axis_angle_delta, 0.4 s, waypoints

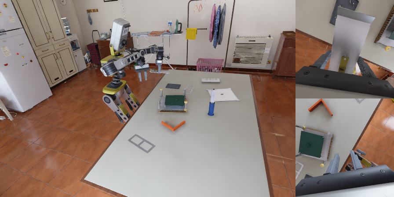R 375 -194 286, 12 -19 -97, -75 -66 4, 34. L 371 203 199, -6 -11 -99, 26 -96 10, 82. Base. Camera 960 -1332 873, -38 77 -52, 92 39 -9

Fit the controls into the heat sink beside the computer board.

right position: 0.5 8.0 2.3; rotation: 0.28 0.31 0.91 24.5; gripper: 2.3
left position: 0.6 -6.0 0.6; rotation: -0.36 0.38 0.85 33.5; gripper: 6.9
base: 0.0 0.0 0.0
